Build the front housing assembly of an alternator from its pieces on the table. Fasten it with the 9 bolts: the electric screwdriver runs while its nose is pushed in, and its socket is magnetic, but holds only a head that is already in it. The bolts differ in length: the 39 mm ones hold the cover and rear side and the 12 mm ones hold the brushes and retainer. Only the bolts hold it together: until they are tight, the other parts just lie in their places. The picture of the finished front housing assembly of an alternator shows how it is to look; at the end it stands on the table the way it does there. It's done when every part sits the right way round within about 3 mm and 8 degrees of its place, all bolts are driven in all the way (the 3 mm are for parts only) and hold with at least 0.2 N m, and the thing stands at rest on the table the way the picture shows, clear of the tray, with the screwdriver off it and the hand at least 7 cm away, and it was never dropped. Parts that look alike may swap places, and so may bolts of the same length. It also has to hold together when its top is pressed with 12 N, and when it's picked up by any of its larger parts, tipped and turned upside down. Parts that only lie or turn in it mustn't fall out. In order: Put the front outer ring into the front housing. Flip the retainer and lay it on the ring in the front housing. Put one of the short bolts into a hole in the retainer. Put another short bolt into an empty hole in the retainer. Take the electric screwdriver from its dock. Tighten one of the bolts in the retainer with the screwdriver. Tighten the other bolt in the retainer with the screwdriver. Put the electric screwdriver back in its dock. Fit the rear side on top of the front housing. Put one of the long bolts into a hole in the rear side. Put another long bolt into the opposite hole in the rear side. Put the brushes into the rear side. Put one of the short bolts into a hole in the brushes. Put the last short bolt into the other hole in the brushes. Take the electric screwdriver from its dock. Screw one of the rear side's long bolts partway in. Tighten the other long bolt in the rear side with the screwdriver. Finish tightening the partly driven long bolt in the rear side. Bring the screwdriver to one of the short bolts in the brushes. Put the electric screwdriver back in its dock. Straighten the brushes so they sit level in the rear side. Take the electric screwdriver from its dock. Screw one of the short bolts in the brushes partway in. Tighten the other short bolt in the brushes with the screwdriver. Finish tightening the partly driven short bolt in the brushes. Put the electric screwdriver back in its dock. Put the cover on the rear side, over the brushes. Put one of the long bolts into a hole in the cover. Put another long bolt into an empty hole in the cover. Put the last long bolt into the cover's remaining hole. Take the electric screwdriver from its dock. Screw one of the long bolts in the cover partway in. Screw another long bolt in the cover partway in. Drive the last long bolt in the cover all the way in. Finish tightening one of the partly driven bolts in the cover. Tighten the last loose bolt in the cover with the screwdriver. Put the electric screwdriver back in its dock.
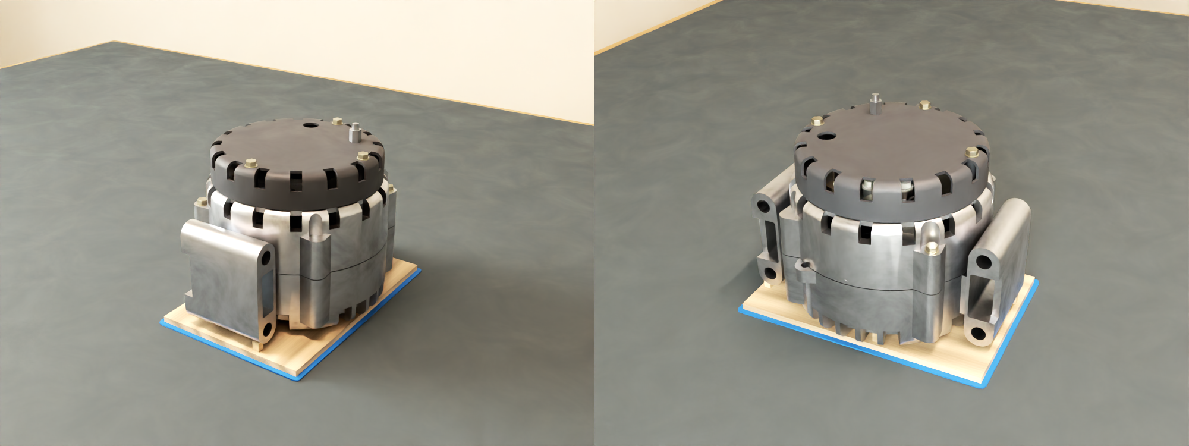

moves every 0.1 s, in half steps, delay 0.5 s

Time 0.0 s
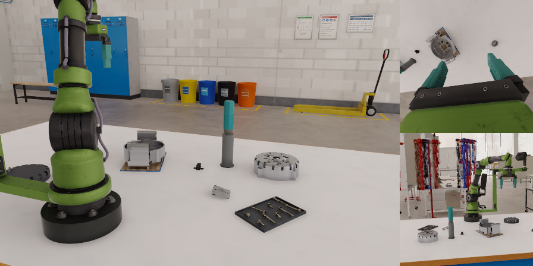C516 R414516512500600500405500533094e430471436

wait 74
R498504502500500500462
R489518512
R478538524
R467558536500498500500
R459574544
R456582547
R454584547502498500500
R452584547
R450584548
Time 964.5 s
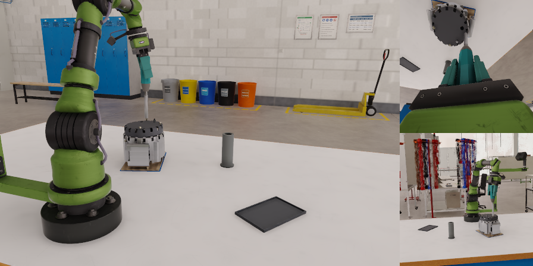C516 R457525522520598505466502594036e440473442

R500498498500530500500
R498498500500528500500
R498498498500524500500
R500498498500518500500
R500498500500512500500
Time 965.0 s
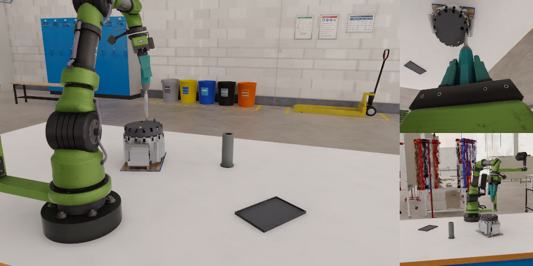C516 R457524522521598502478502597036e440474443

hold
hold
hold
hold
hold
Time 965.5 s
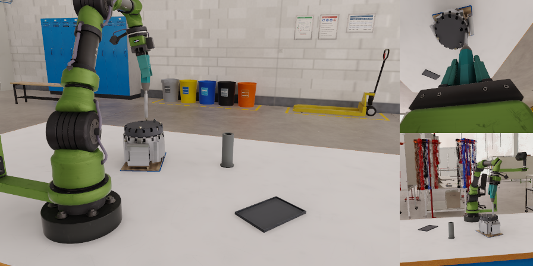C516 R457524521521598497501502600036e439476446

hold
R500500502
hold
R500500502
hold
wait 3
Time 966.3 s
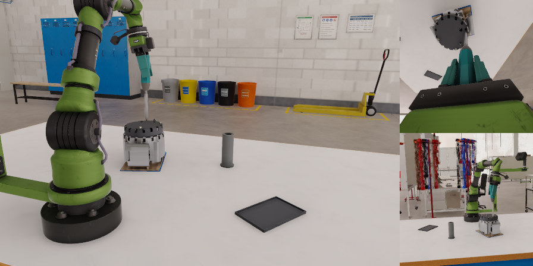C516 R457524521521598497504503600036e439476446

R500500498
hold
R502500500
R502502500
R500502498
R498504498
R498504500500500500500
R500504500
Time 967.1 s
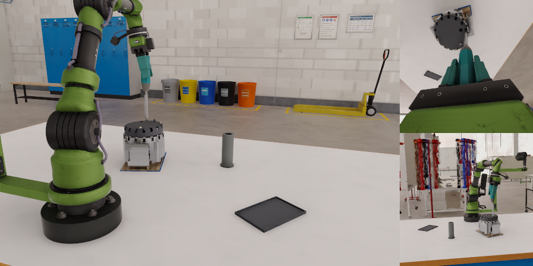C516 R457525521521598497504502600036e439476446

hold
hold
hold
hold
hold
hold
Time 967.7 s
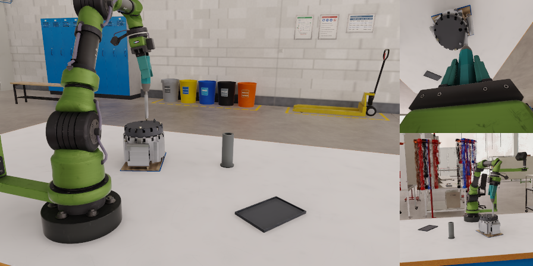C516 R457525521521598497504502600036e439476446

hold
hold
hold
hold
hold
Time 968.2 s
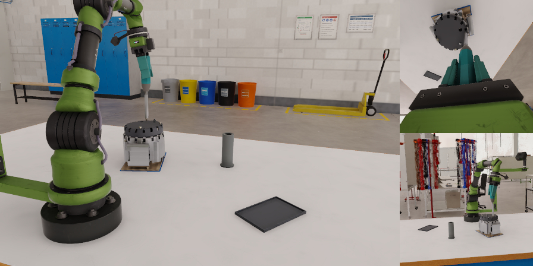C516 R457525521520598497504502600036e439476446

hold
hold
hold
hold
hold
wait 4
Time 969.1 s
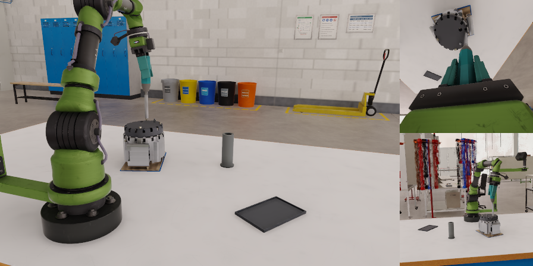C516 R457525521520598497504502600036e439476446

hold
hold
hold
hold
hold
hold
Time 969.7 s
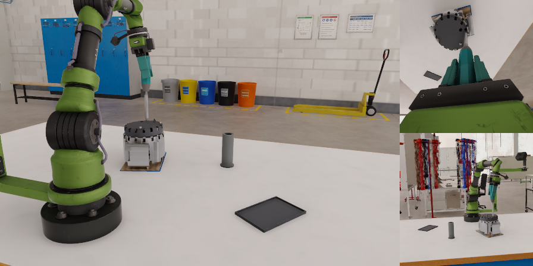C516 R457525521520598497504502600036e439476446

hold
hold
hold
hold
hold
hold
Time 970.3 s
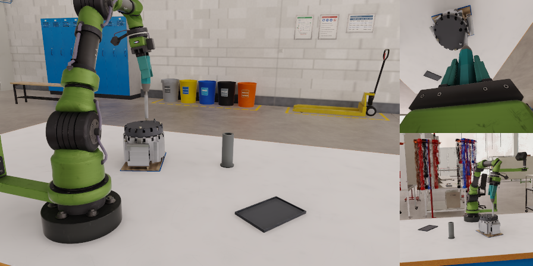C516 R457525521520598497504502600036e439476446

hold
hold
hold
hold
hold
hold
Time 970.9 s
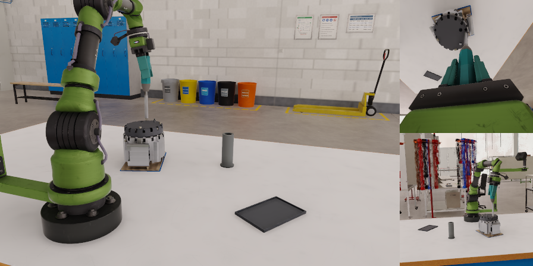C516 R457525521520598497504502600036e439476446

hold
hold
hold
hold
hold
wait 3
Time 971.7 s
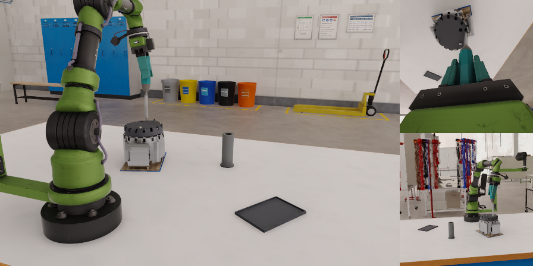C516 R457525521520598497504502600036e439476446

hold
hold
hold
hold
hold
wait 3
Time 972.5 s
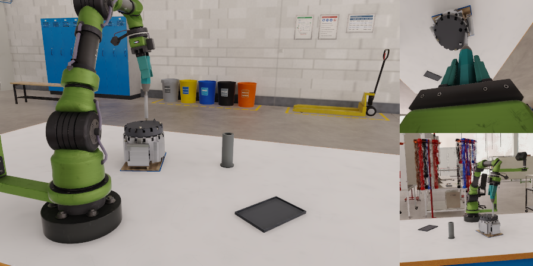C516 R457525521520598497504502600036e439476446

hold
hold
hold
hold
hold
hold
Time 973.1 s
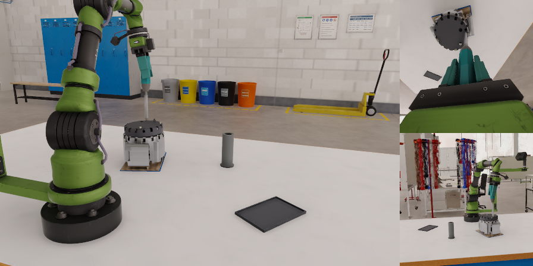C516 R457525521520598497504502600036e439476446

hold
hold
hold
hold
hold
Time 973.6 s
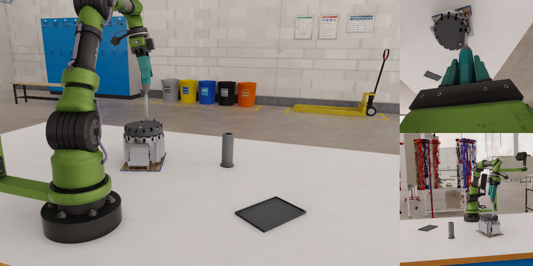C516 R457525521520598497504502600036e439476446

hold
hold
hold
hold
hold
hold
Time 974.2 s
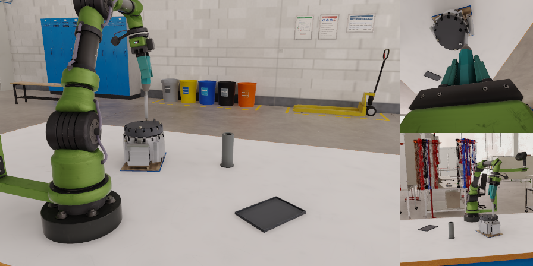C516 R457525521520598497504502600036e439476446

hold
hold
hold
hold
hold
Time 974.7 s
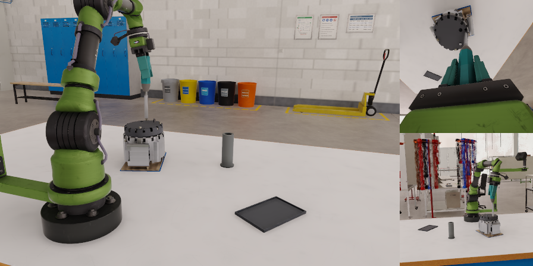C516 R457525521520598497504502600036e439476446

hold
hold
hold
hold
hold
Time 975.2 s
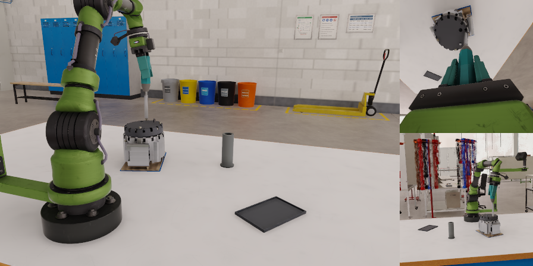C516 R457525521520598497504502600036e439476446

hold
hold
hold
hold
hold
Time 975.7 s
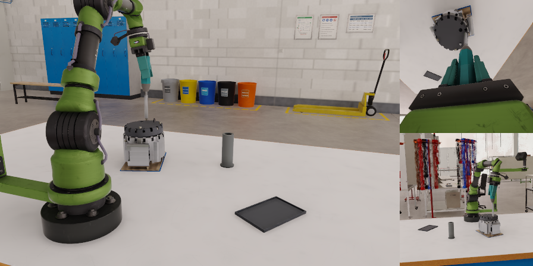C516 R457525521520598497504502600036e439476446

hold
hold
hold
hold
hold
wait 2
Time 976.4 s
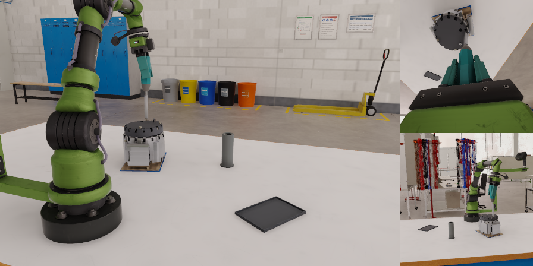C516 R457525521520598497504502600036e439476446

hold
hold
hold
hold
hold
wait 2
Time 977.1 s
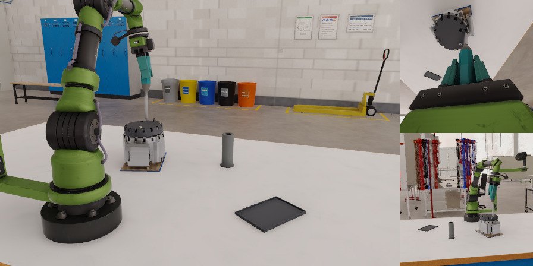C516 R457525521520598497504502600036e439476446

hold
hold
hold
hold
hold
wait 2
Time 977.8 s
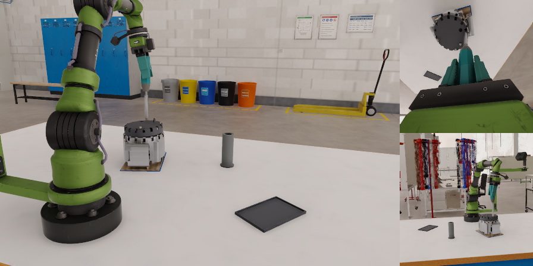C516 R457525521520598497504502600036e439476446

hold
hold
hold
hold
hold
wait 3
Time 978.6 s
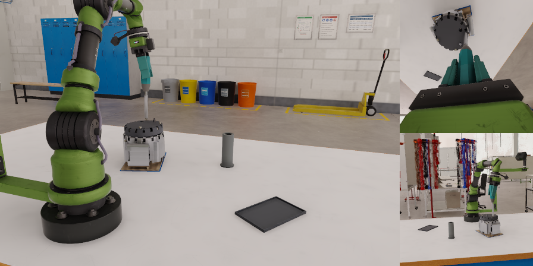C516 R457525521520598497504502600036e439476446

hold
hold
hold
hold
hold
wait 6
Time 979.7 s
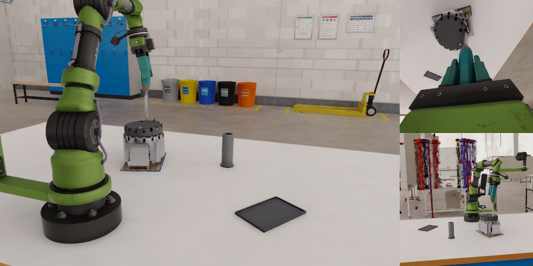C516 R457525521520598497504502600036e439476446

hold
hold
hold
hold
hold
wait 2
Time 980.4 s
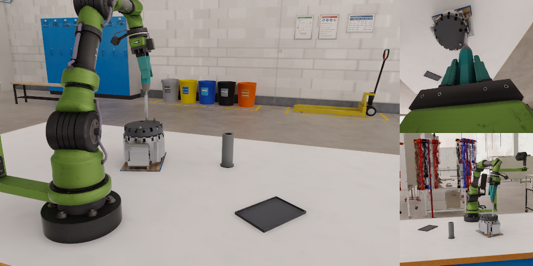C516 R457525521520598497504502600036e439476446

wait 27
R500500500
R500498500
R498496500
R498494500
hold
R500496500
hold
hold
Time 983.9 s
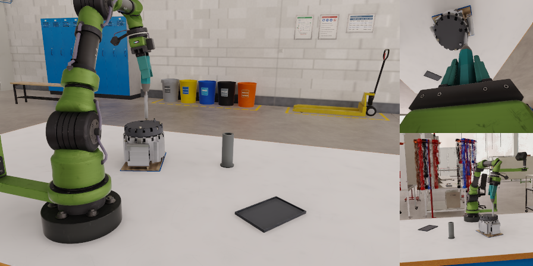C516 R457525521520598497504502600036e439476446

hold
hold
hold
R498500498
hold
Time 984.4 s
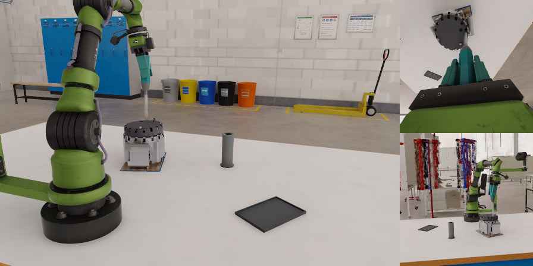C516 R457525521521598497504502600036e439476446

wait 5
R500500500
hold
R500502502
hold
R500504500
hold
hold
hold
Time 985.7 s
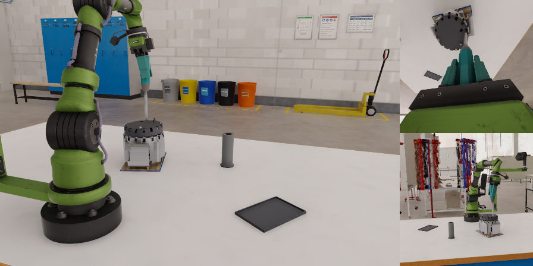C516 R457525521521598497504502600036e439475445

R500504500
hold
hold
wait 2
R500502500
R498500500
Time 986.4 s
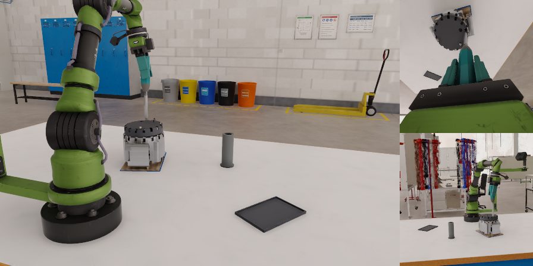C516 R457525521521598498504502600036e439475445

R498498498
R498496498
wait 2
R500500500
hold
R500502500
hold
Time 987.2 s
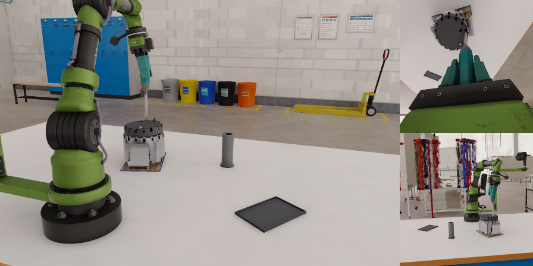C516 R456525521521598497504502600036e439475445

R500504500
hold
hold
hold
hold
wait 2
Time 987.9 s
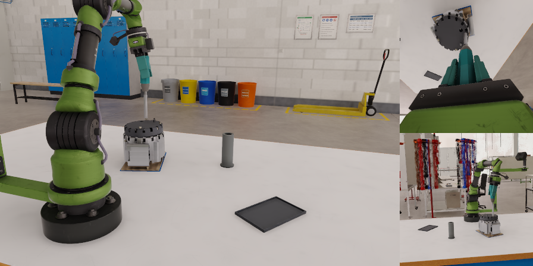C516 R456525521521598497504502600036e439475445

hold
hold
hold
hold
hold
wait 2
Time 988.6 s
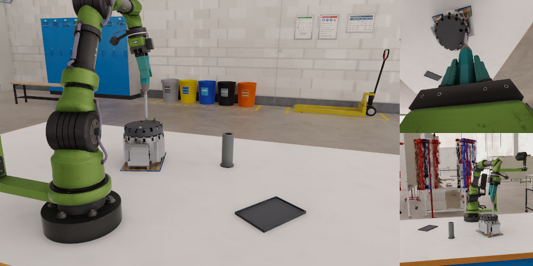C516 R456525521521598497504502600036e439475445

hold
hold
hold
hold
hold
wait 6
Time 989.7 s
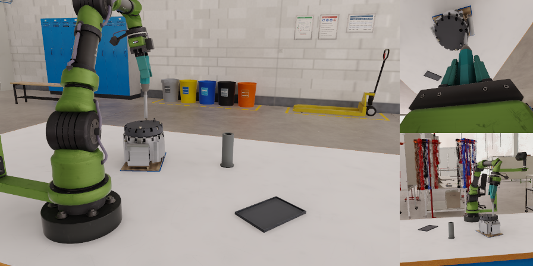C516 R456525521521598497504502600036e439475445

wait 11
R500502500
R500500500
R500498500
R502496500
hold
R502496500
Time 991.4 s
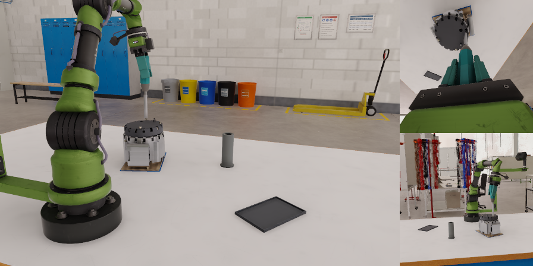C516 R456525521521598497504502600036e439475445

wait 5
R500498498
hold
hold
R500500500
hold
hold
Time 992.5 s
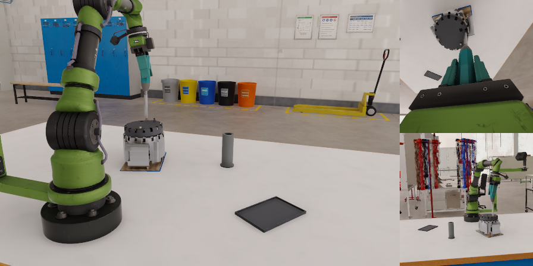C516 R457525521521598497504502600036e439475446

hold
hold
R500500500
R500500502
R500502502
hold
R500504500
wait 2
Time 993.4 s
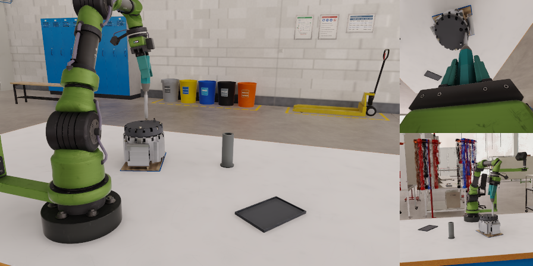C516 R457525521521598497504502600036e439475445

R500504500
hold
hold
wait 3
R500502500
R500500498
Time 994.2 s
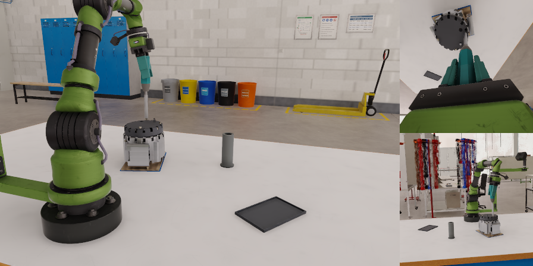C516 R457525521520598497504502600036e439475445

R500498498
hold
hold
hold
R500500500
R500502500
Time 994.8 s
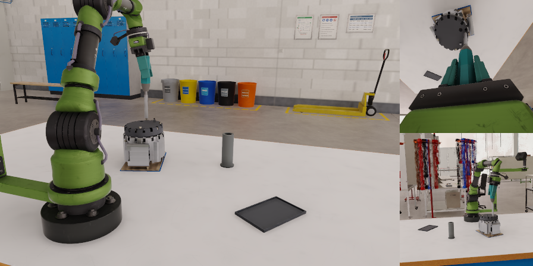C516 R457525521520598497504502600036e439475445

R500504500
hold
R498504500
hold
hold
R500504500
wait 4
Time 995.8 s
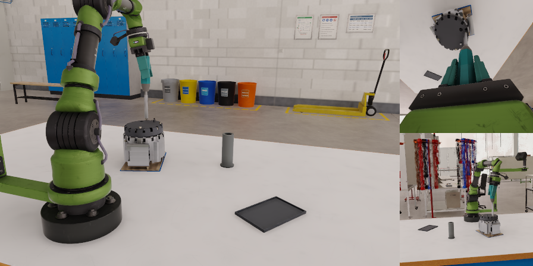C516 R457525521521598497504502600036e439475445

hold
hold
hold
hold
hold
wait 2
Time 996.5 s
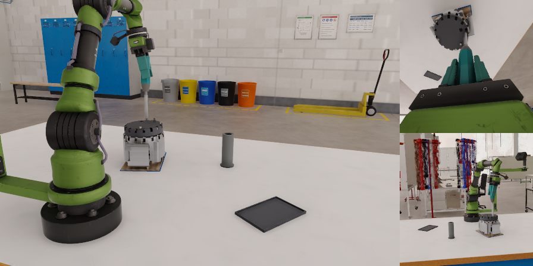C516 R457525521521598497504502600036e439475445

hold
hold
hold
hold
hold
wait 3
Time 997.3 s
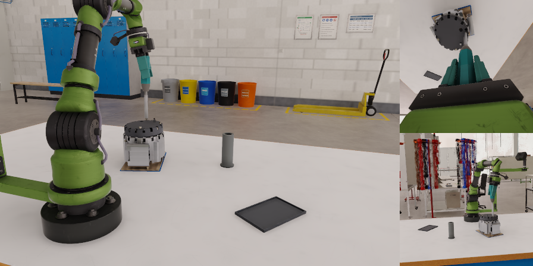C516 R457525521521598497504502600036e439475445

hold
hold
hold
hold
hold
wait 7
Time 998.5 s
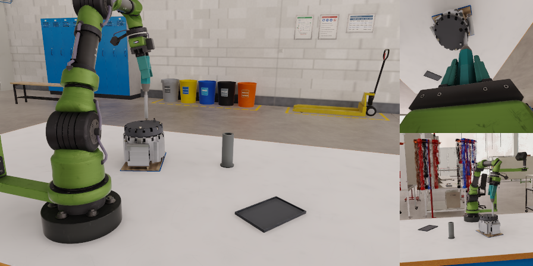C516 R457525521521598498504502600036e439475445

hold
hold
hold
hold
hold
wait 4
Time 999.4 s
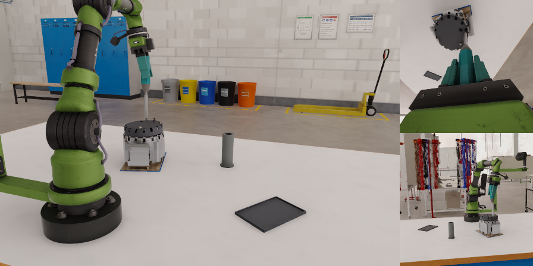C516 R457525521521598498504502600036e439475445

hold
hold
hold
hold
hold
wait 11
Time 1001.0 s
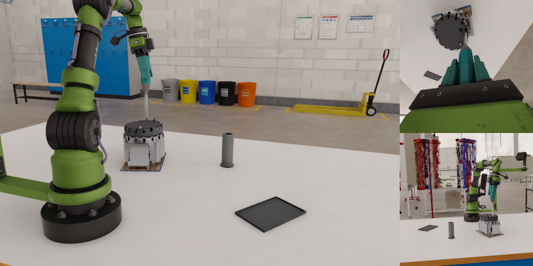C516 R457525521521598498504502600036e439475445

hold
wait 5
R500502500
R500498500
R500498500
R500496502
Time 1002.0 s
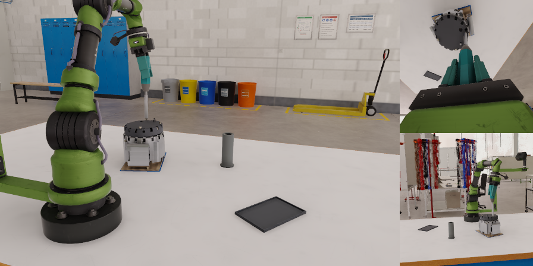C516 R457525521521598498504502600036e439475445

hold
R498496502
hold
hold
hold
hold
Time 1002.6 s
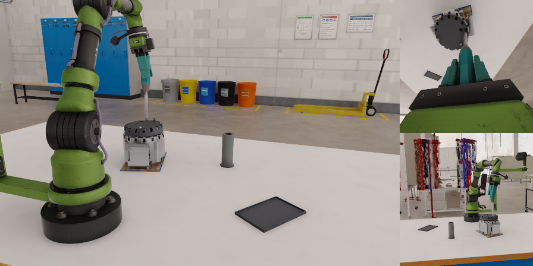C516 R457525521520598497504502600036e439476446

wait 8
R500500500
R500502500
R500502500
R500502502
hold
R500502500
hold
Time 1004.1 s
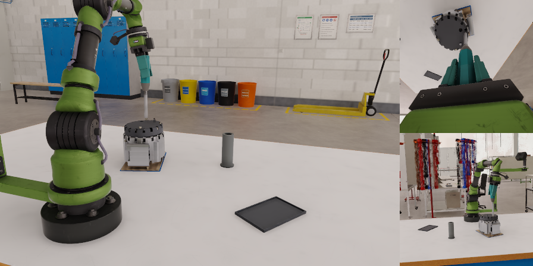C516 R457525521521598497504502600036e439476446

hold
hold
hold
hold
hold
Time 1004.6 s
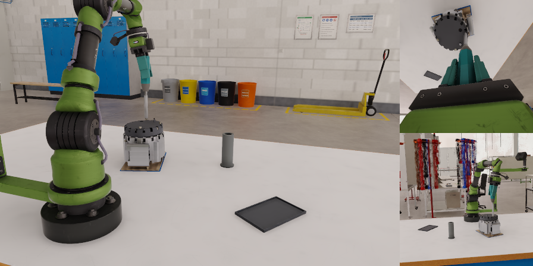C516 R457525521521598497504502600036e439476446

hold
hold
hold
hold
hold
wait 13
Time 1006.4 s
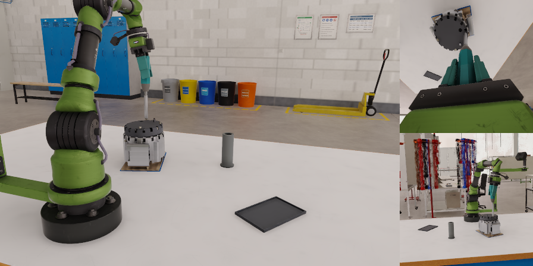C516 R457525521520598497504502600036e439476446

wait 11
R500504500
hold
R500504500
R500506500
R498508500
hold
hold
hold
hold
